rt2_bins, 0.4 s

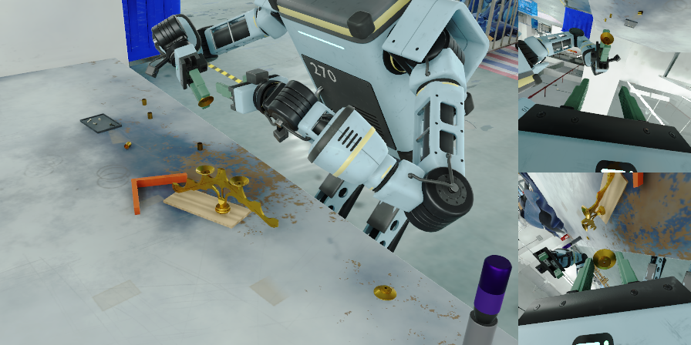R 419 -123 948, 0 83 -56, -26 -54 -80, 40. L 432 43 1035, 1 -99 -11, 100 1 -5, 55. Base. Camera 1000 1012 1442, -48 -73 -48, -84 54 1

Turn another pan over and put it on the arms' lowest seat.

0 131 187 175 201 96 136 254 126 125 135 112 121 129 127 128 128 128
